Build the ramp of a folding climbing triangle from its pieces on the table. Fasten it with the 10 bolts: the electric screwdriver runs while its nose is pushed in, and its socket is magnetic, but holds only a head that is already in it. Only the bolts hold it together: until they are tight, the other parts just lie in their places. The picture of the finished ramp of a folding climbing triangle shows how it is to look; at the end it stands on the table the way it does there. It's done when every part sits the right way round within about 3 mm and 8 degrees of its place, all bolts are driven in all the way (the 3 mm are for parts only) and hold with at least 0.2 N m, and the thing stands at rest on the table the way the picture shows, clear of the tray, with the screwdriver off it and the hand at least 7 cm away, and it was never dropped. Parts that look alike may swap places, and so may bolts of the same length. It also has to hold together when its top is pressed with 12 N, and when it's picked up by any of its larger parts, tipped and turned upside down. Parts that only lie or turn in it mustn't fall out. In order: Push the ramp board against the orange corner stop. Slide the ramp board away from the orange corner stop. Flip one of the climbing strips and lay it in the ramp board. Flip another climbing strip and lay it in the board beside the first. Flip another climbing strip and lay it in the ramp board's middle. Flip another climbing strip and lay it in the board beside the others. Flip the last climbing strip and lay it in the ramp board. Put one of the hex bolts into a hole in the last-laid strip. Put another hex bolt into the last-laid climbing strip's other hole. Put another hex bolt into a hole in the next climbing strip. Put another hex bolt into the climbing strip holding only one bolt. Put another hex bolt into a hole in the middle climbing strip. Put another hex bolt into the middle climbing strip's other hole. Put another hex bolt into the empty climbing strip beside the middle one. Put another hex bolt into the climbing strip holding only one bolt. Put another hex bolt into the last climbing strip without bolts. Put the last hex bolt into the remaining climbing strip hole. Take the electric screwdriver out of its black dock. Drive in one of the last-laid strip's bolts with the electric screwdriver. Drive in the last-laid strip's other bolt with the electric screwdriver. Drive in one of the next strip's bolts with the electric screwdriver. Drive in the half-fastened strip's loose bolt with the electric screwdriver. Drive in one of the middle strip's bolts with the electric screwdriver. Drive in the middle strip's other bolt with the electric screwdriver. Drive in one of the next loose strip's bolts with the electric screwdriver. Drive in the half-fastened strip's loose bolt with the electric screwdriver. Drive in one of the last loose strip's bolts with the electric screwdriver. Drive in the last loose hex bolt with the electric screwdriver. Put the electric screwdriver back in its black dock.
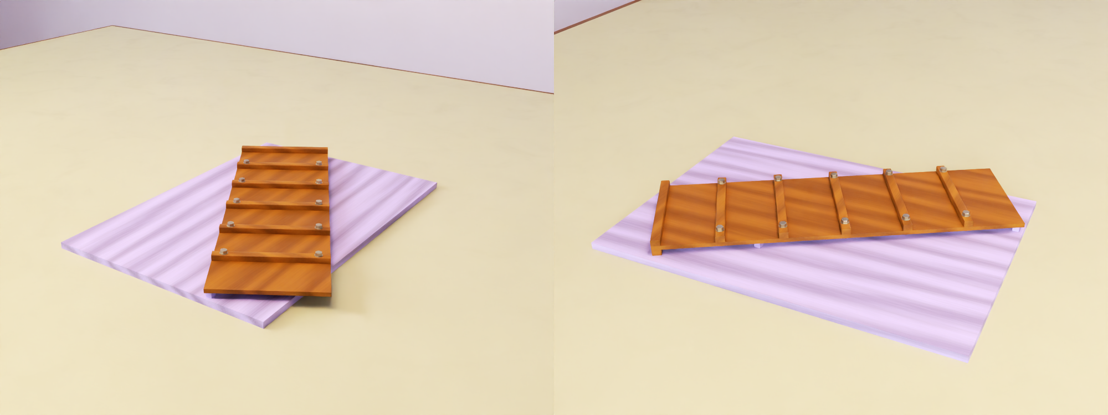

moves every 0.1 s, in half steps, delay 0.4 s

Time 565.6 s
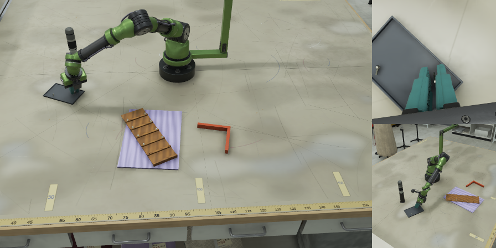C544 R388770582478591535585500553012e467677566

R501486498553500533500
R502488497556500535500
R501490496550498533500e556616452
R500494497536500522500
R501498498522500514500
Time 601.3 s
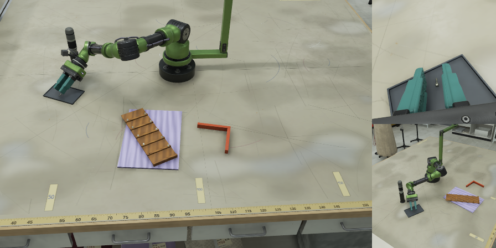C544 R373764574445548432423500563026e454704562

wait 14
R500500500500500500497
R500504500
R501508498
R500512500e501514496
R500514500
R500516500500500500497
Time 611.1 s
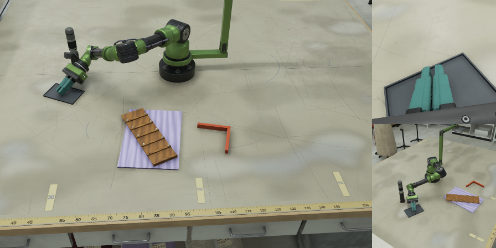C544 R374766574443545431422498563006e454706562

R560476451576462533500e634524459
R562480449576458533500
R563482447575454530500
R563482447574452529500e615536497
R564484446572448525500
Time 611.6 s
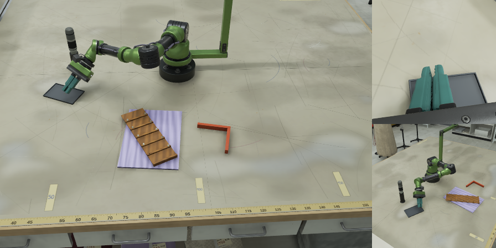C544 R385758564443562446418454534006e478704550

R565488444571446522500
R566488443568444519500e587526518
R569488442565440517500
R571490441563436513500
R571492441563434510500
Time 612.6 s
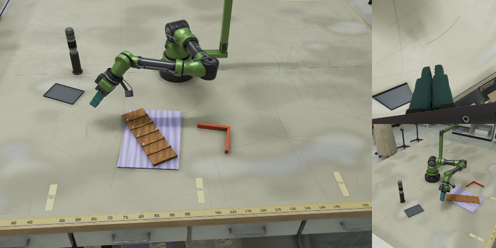C544 R421750535442580485486473405006e531715552

R570502445536424489500
R567504445531424489500
R565504444527424488500e487442510
R564506446522424484500
R562506449519424482500
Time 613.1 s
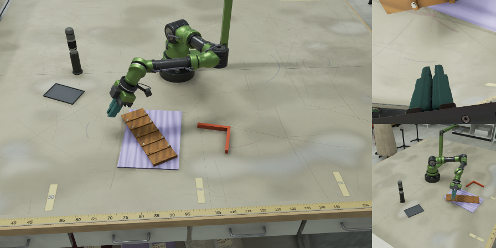C544 R440749519452586486551515415006e539705557

R562506449513424480500e459448501
R562508449509424479500
R560514451506426479500
R557516455503430480500e447480490
R545518464499442482500
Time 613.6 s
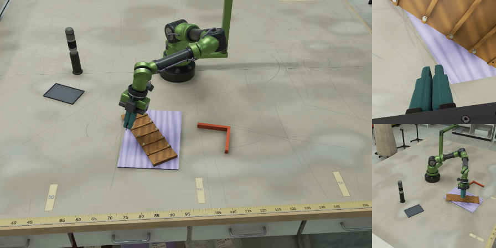C544 R457751504475595481595519474006e535689560

R533520473498456486500
R521518483497474490500
R510514493498488496500
R504508498
hold
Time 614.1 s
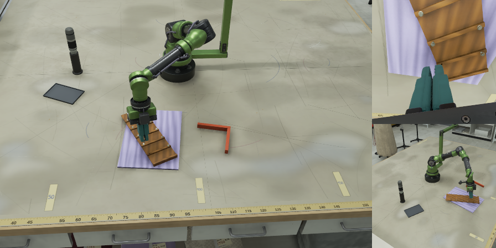C544 R472754492506598480593502538006e522681558

hold
hold
hold
hold
hold
hold
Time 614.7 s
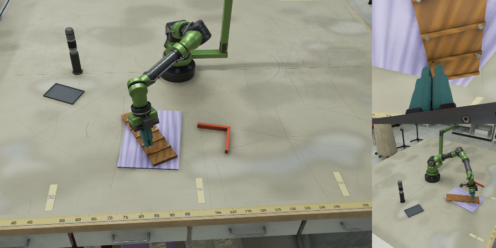C544 R475757490513597480587499549006e519682557

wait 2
R500506500
R499514502
R498522503
R498528503
R499528502e502518491
R500524500
R500516500
R500510500
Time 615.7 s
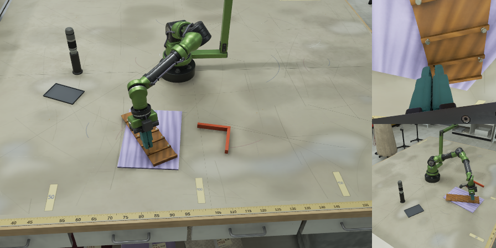C544 R475760490513597480587499549006e519683556

R500506500
R500504500
hold
hold
hold
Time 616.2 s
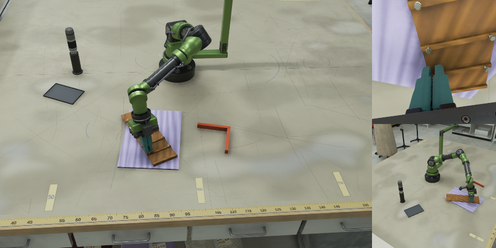C544 R475765490513597480587499549006e519686555

hold
hold
hold
R500502500
R500504500
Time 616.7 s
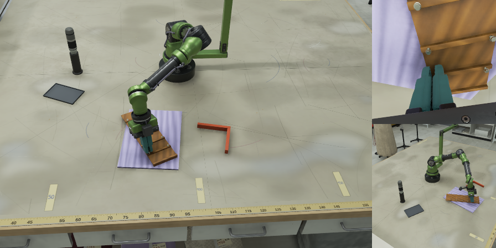C544 R475766490513597480587499549006e519686555

R500506500
R500506500
R500504500
R499502502500500500505
hold
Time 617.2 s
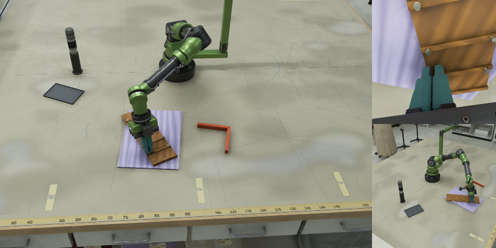C544 R475766490513597480587499549006e519686555

hold
R500500500
hold
hold
hold
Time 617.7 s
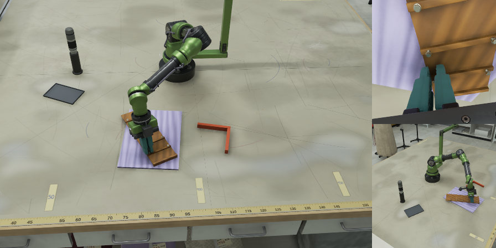C544 R475767490513597480587499549011e519686555

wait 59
R500496500
R500490500
R496478505
R489466514
R477454530503502500500
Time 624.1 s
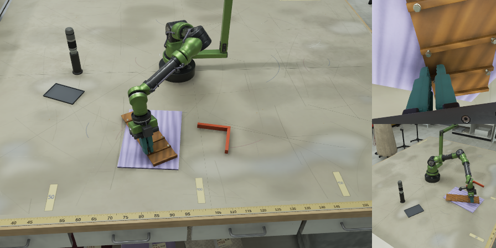C544 R475767490513597480587499549011e519686555

R468448546e495462519
R456448564504504501500
R447450576504506501500
R440454582504506501500
R438458584506506502500e479458527
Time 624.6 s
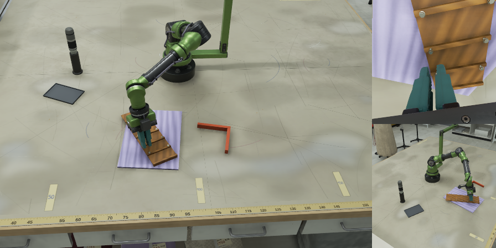C544 R473760494513597480587498549011e518681557

R439460587506506502500
R440460585506504502500e477464527
R440460585506504502500
R440460585506506502540e471470525
R438460584504506501540
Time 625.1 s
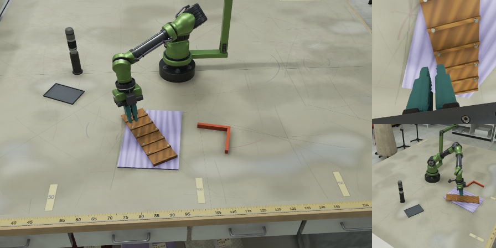C544 R458747514511598483590498544011e515669565

R438462584504506501540
R440466585506506502540e467480523
R439468587506506502540
R439468587506506502538
R439466587506506502500e461486521
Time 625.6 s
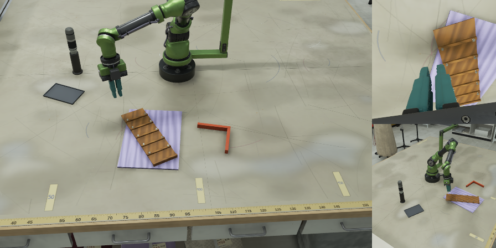C544 R442736537509599486592497540011e507659573

R440468585505506504500
R438470584505506504500
R436472584505506504500e452496514
R436472587504506501500
R438472588504506501500
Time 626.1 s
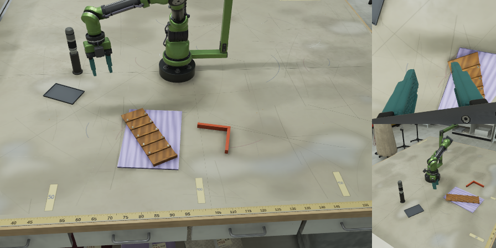C544 R426727560506599490594497534056e497654579

R440472588505506504500e448504516
R440474588505506504500
R438474588505506504500
R435476589505506504500e433516519
R436480587505506504500
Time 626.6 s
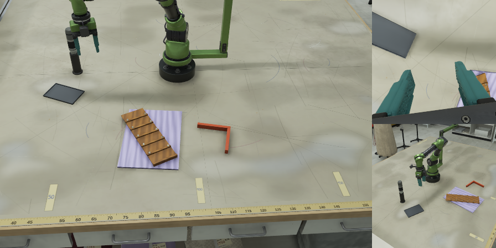C544 R409719583504600494596498529062e484652585

R441484581503506502500
R448486571503506502500e445512539
R462490554503504502500
R476494535
R488498516
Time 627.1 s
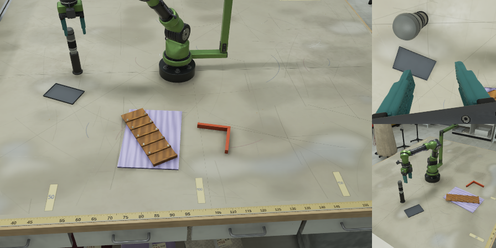C544 R393712607501600498597499523062e467656590

hold
hold
hold
hold
hold
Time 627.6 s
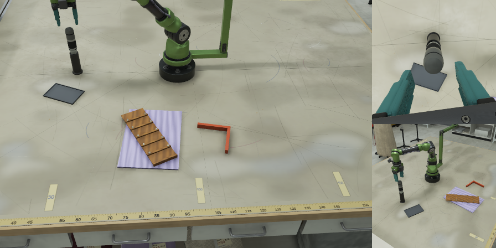C544 R384710620500600500598500520062e458658597

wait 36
R500506500
R500514500
R500530500
R500548500
R500564500
R500574500
R500572500
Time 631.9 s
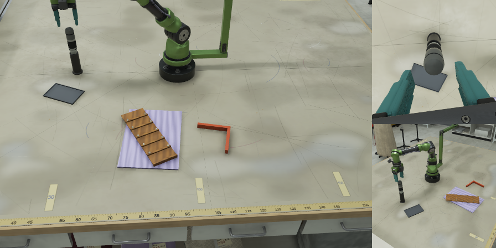C544 R384711620500600499598500520062e458658596

R500560500
R500542500e491514486
R500526500
R500512500
hold
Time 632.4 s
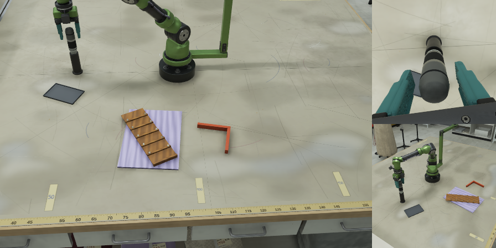C544 R384728620500600500598500520062e456661593

hold
R500498500500500500460
R500498500500500500460
R500500500502500501460
hold
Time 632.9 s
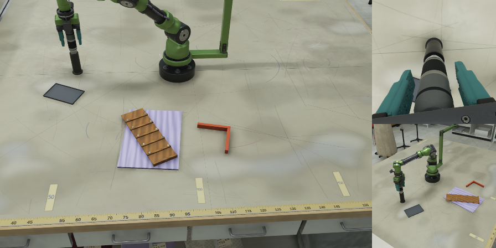C544 R384735620500600500598500520062e455663591

R500500500500500500460
R499500502500500500463
hold
R500500500500500500500
hold
hold
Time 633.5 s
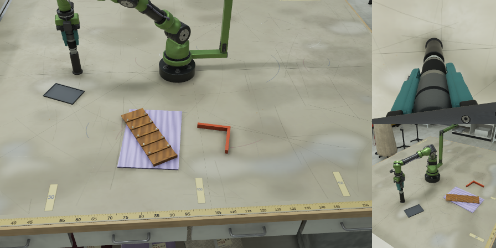C544 R384734620500600500598500520036e455663591

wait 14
R500496500
R500490500
R500474500
R500454500
R499432502
R497414500
R502408497e512484517
R508408489497500500500
R519422475493498500500
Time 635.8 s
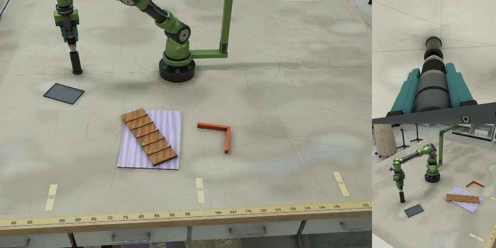C544 R384728620500600500598500520036e456661592

R533442460491496498500
R548464441488494496500
R560482428484492495500e558472496
R565496419482492494500
R566502414485492493500
